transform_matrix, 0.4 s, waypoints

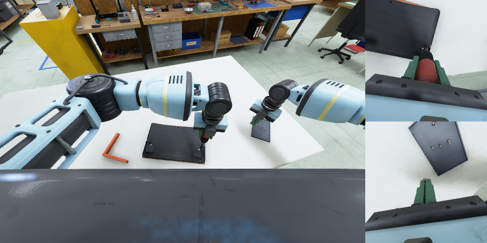R 498 -368 839, -4 7 -100, -67 -74 -2, 2. L 387 -96 911, -2 0 -100, -11 -99 0, 36. Base. Head 0 56. Camera 151 0 1364, 56 0 -83, 0 -100 0
right matrix: 0.740 -0.671 -0.040 0.498 -0.669 -0.741 0.066 -0.368 -0.074 -0.022 -0.997 0.839; gripper: 0.002
left matrix: 0.994 -0.110 -0.018 0.387 -0.110 -0.994 0.001 -0.096 -0.018 0.001 -1.000 0.911; gripper: 0.036
base: 0.000 0.000 0.000
head: -0.001 0.978

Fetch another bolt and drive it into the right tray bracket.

right matrix: 0.386 -0.919 -0.076 0.512 -0.907 -0.393 0.148 -0.319 -0.166 0.012 -0.986 0.838; gripper: 0.000
left matrix: 0.994 -0.111 -0.019 0.386 -0.111 -0.994 -0.003 -0.096 -0.019 0.005 -1.000 0.908; gripper: 0.000
